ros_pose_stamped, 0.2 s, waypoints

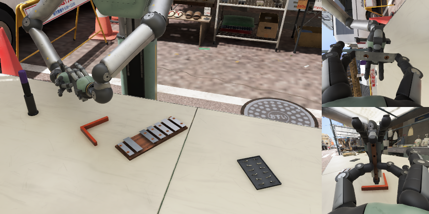R 521 -38 171, 55 79 26, 82 -58 0, 5, tips 0 -12 128, 23 77 145, 0 10 131, -23 77 145. L 523 -34 175, -53 -81 -24, 13 20 -97, 91, tips 0 56 145, 23 -77 145, 0 -52 147, -23 -77 145. Base. Camera 1494 639 808, -80 -24 -56, -29 96 1
right_pose: {position: {x: 0.5210, y: -0.0384, z: 0.1715}, orientation: {x: -0.540, y: -0.281, z: -0.705, w: 0.365}}
right_gripper: {position: 0.0045}
right_thumb: {thumb_x: 0.0000, thumb_y: -0.0124, thumb_z: 0.1285}
right_index: {index_x: 0.0230, index_y: 0.0772, index_z: 0.1449}
right_middle: {middle_x: 0.0000, middle_y: 0.0099, middle_z: 0.1313}
right_ring: {ring_x: -0.0230, ring_y: 0.0774, ring_z: 0.1453}
left_pose: {position: {x: 0.5233, y: -0.0336, z: 0.1755}, orientation: {x: -0.225, y: -0.755, z: 0.591, w: 0.174}}
left_gripper: {position: 0.0906}
left_thumb: {thumb_x: 0.0000, thumb_y: 0.0561, thumb_z: 0.1451}
left_index: {index_x: 0.0230, index_y: -0.0774, index_z: 0.1449}
left_middle: {middle_x: 0.0000, middle_y: -0.0522, middle_z: 0.1472}
left_ring: {ring_x: -0.0230, ring_y: -0.0773, ring_z: 0.1449}
base: {forward: 0.0000, left: 0.0000, turn_left: 0.000}

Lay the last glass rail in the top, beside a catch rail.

right_pose: {position: {x: 0.5112, y: -0.0381, z: 0.1696}, orientation: {x: -0.539, y: -0.281, z: -0.705, w: 0.366}}
right_gripper: {position: 0.0058}
right_thumb: {thumb_x: 0.0000, thumb_y: -0.0133, thumb_z: 0.1284}
right_middle: {middle_x: 0.0000, middle_y: 0.0103, middle_z: 0.1307}
right_ring: {ring_x: -0.0230, ring_y: 0.0774, ring_z: 0.1454}
left_pose: {position: {x: 0.5230, y: -0.0338, z: 0.1753}, orientation: {x: -0.225, y: -0.755, z: 0.591, w: 0.173}}
left_gripper: {position: 0.0754}
left_thumb: {thumb_x: 0.0000, thumb_y: 0.0454, thumb_z: 0.1460}
left_index: {index_x: 0.0230, index_y: -0.0775, index_z: 0.1448}
left_middle: {middle_x: 0.0000, middle_y: -0.0384, middle_z: 0.1472}
left_ring: {ring_x: -0.0230, ring_y: -0.0774, ring_z: 0.1448}
base: {forward: 0.0000, left: 0.0001, turn_left: 0.000}
